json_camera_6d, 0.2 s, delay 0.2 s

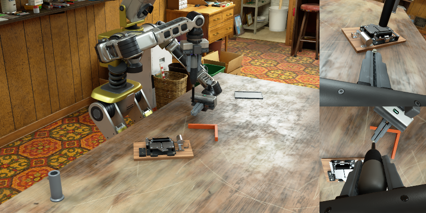R 143 -162 1835, 0 90 44, 97 -11 23, 32. L 152 27 1922, -51 53 -67, -85 -19 50, 2. Base. Camera 853, -2 -92 -38
{"right": {"position": [0.143, -0.162, 1.835], "rotation": [-0.261, -0.426, 0.866, 0.965, -0.115, 0.235], "gripper": 0.032}, "left": {"position": [0.152, 0.027, 1.922], "rotation": [-0.140, -0.823, -0.550, -0.846, -0.190, 0.498], "gripper": 0.002}, "base": [0.000, 0.000, 0.000]}

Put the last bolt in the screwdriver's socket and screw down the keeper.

{"right": {"position": [0.142, -0.140, 1.843], "rotation": [-0.261, -0.426, 0.866, 0.965, -0.115, 0.235], "gripper": 0.000}, "left": {"position": [0.152, 0.026, 1.922], "rotation": [-0.140, -0.823, -0.550, -0.846, -0.189, 0.498], "gripper": 0.000}, "base": [0.000, 0.000, 0.000]}
